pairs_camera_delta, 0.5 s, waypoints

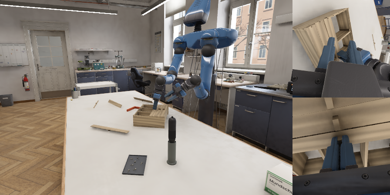R 69 82 1377, -19 94 27, -21 23 -95, 7. L 150 5 1205, -81 53 25, -45 -83 32, 26. Base. Camera 501, -2 -97 -23

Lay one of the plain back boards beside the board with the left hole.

R: position x=+1 y=+0 z=+0 rotation rx=+0.1 ry=+0.1 rz=-0.5 grip=+13 | L: position x=+0 y=+0 z=+0 rotation rx=+0.0 ry=+0.0 rz=+0.1 | base forward=+0 left=+0 turn_left=+0.0
